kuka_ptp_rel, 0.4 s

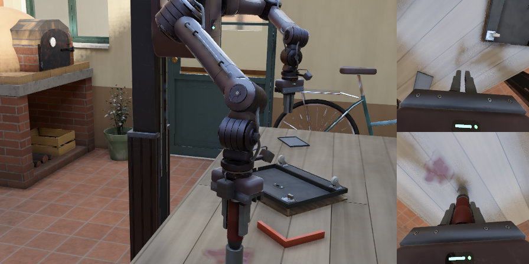R joints 72 73 -115 47 -52 23 16, 359 -681 907, 0 1 -100, 85 -52 0, 35. L joints 88 58 -112 117 -69 -12 -74, 378 234 977, 0 0 -100, -66 -75 0, 9. Torso joints 880. Base. Camera 533 -1596 1367, -26 93 -26, 96 28 1

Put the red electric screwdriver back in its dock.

R: PTP_REL {A1 -0.23, A2 -0.11, A3 0.01, A4 -0.14, A5 0.23, A6 0.12, A7 0.09}
R: GRIP(62.4)
L: GRIP(9.6)
